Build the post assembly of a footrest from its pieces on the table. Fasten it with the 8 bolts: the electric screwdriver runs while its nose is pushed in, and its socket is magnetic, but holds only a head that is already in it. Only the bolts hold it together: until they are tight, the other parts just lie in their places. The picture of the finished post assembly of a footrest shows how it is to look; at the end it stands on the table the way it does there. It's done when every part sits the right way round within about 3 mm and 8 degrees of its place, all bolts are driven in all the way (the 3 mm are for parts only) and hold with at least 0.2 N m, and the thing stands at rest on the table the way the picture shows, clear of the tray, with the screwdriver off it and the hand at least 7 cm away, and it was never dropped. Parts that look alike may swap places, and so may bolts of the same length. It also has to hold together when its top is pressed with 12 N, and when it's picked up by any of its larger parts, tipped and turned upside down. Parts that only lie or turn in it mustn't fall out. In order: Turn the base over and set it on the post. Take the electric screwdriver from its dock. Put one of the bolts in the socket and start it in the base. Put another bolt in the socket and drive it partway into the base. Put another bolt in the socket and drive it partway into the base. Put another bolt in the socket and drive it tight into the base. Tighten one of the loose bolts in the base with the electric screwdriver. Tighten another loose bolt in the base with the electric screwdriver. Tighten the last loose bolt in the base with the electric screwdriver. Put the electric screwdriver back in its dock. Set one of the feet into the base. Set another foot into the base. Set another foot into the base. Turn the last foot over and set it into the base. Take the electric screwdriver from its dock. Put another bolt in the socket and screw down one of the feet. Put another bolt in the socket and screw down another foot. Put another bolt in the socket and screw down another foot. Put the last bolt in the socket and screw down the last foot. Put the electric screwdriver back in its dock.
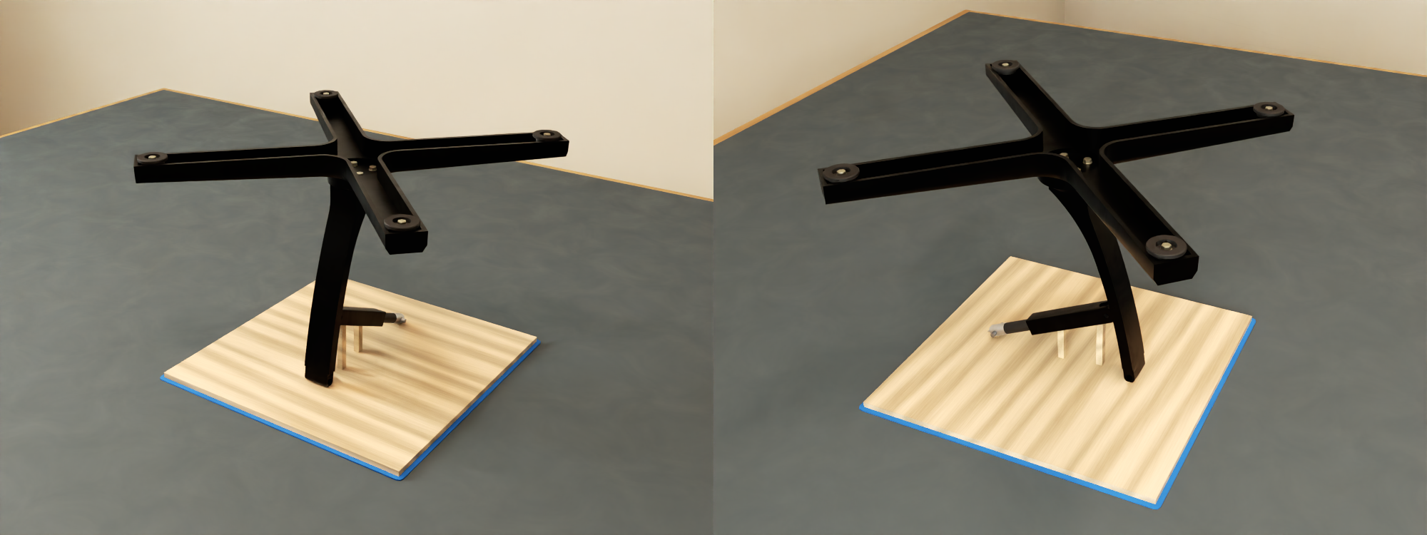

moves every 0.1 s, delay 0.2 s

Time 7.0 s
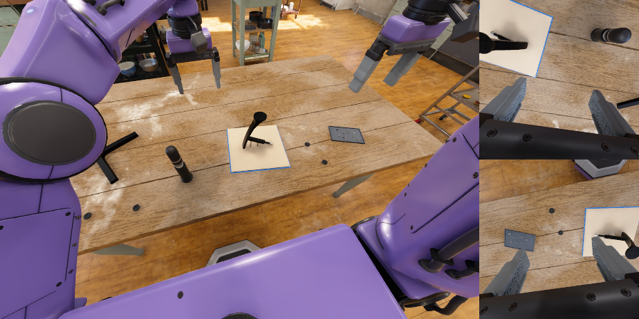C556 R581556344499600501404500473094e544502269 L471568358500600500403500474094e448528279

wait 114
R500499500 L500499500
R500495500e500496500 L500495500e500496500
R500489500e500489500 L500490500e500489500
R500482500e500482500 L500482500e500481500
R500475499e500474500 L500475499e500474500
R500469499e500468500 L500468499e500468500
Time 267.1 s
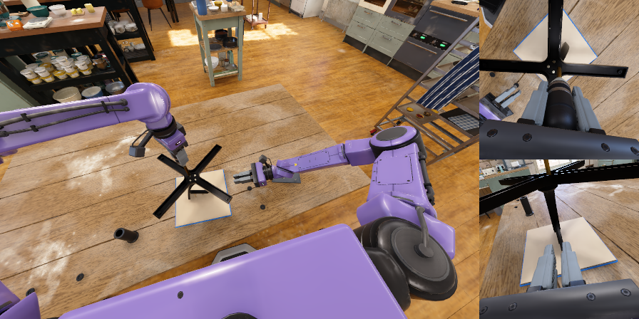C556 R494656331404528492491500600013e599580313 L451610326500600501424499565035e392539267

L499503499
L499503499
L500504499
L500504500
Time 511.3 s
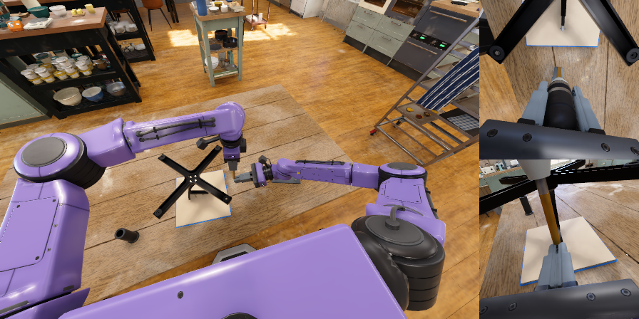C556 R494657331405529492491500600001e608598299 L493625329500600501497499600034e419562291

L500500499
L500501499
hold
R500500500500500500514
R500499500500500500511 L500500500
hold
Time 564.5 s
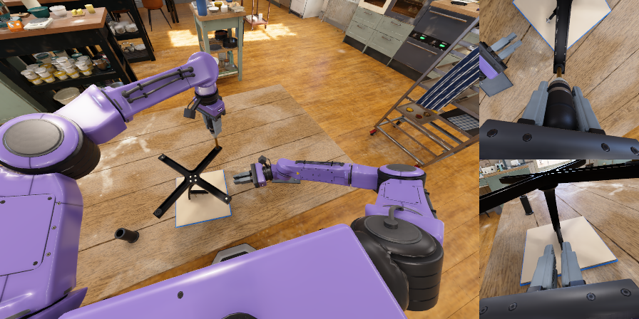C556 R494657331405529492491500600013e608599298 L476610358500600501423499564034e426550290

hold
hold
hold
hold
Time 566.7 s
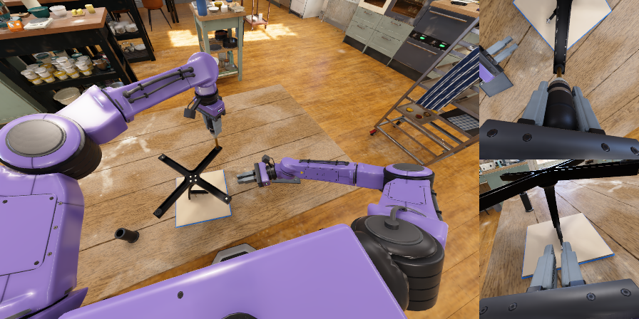C556 R500658332407535492491500600013e611594297 L476610359501600501423500564034e426551290

R531529509504499475500
R533527508504499475503
R536525508504500475500e502481504
R538523509503500475496
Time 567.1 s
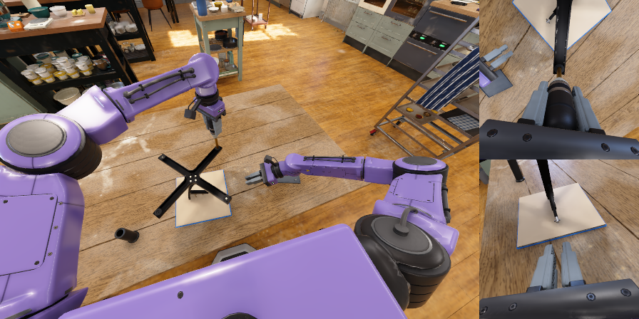C556 R510667334418557493490498599013e612587299 L476610358500600501423500564034e426551290

R540521510503500474500
R542518510503500474500
R544516510504500474500
R547513509503499474500e503489499
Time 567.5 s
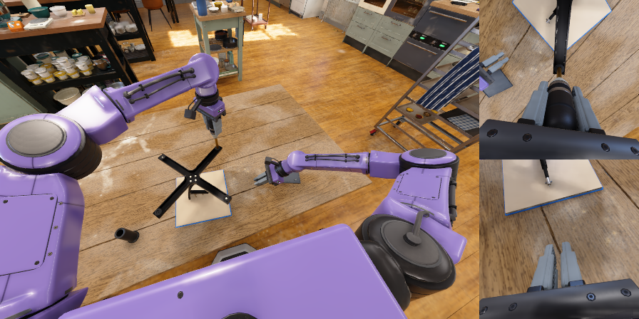C556 R522674336437577495489498599012e612582300 L476610358500600501423499564034e426551290

R549511509503499474500
R550508509503499474503
R551504510503499474500
R552500510503499474496
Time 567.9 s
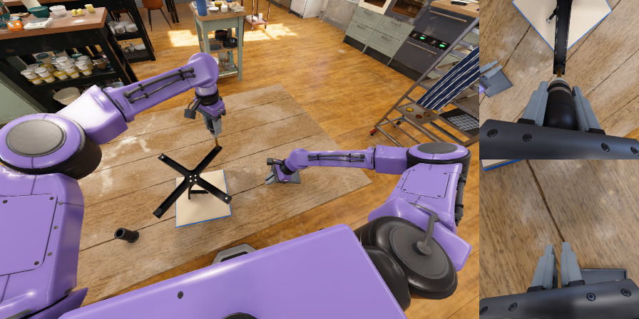C556 R539677339464593498488497599014e614577300 L476610358500600501423500563034e426550290

R553497510503499474500
R552494510503499474500
R551491510502499474500
R550490509502499475500e502497498
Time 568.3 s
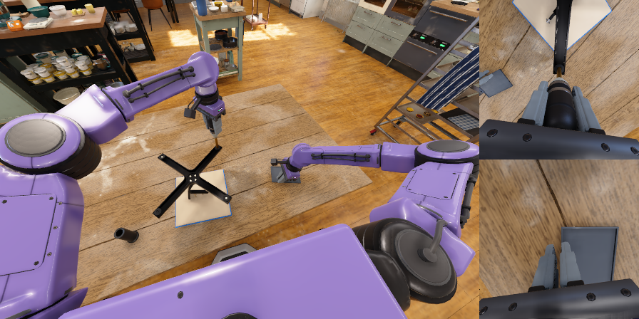C556 R553677342487599501486498599010e615575298 L476610358500600501423500564034e426550290

R548496509502499476500
R544504509502499478500
R532513507501500483500
R519519504
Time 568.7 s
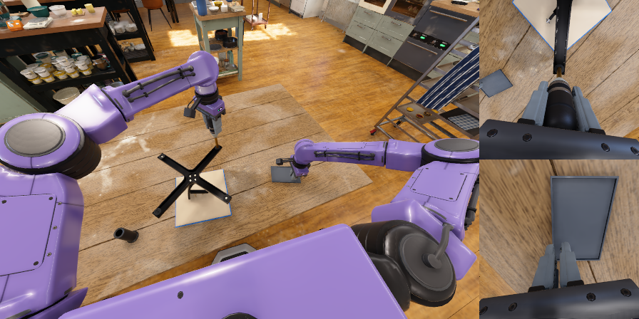C556 R571675345517599504485499599010e615573298 L476609358500600501423500564034e426550290

R508519502500500495500
R503516501
hold
hold
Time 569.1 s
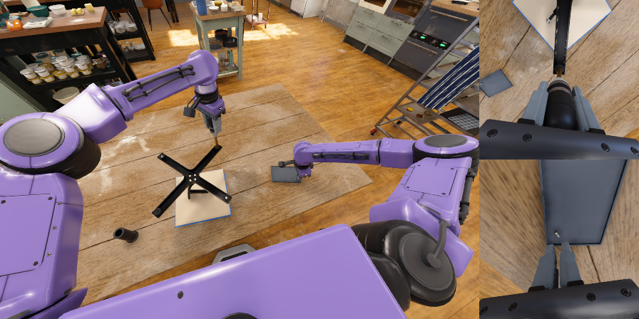C556 R575680346526597504485500599010e612574302 L476609358500600501423500564034e426550290

R499502500
hold
hold
hold
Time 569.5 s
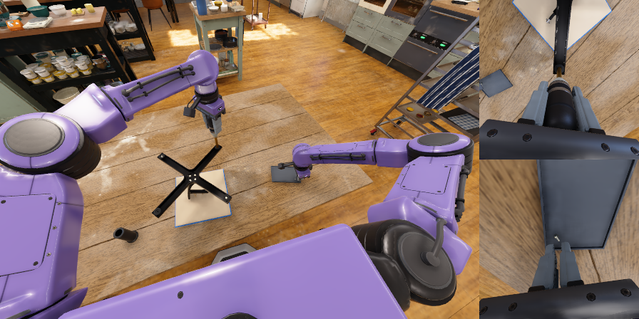C556 R575681346526597504485500599010e611574303 L476609358500600501423500564034e426550290

hold
hold
hold
hold
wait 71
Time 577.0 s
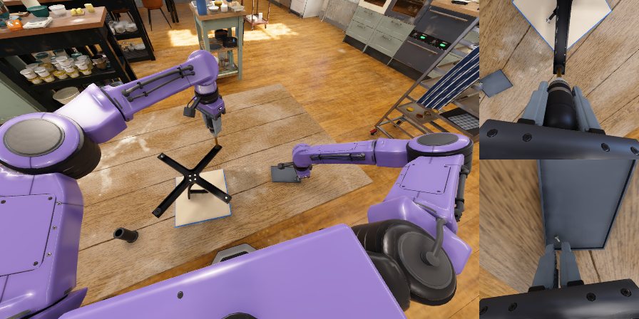C556 R575681346526597504485500599010e611574303 L476609358500600501423500564034e426550290

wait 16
R499502501
R498504501
R498506501
R499507501
R500506500
R500506500
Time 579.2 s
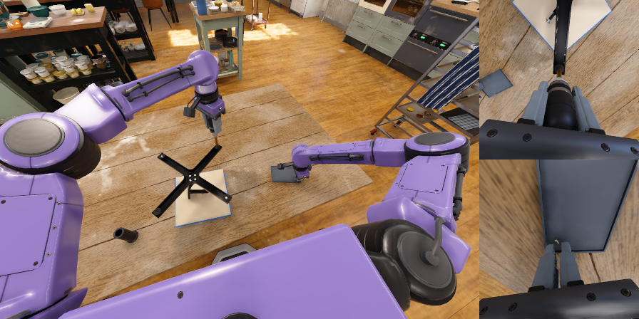C556 R575683346526597504485500599010e610574304 L476609358500600501423500564034e426550290

R500505500
R499505500
R500505500
R500500500 L500500501
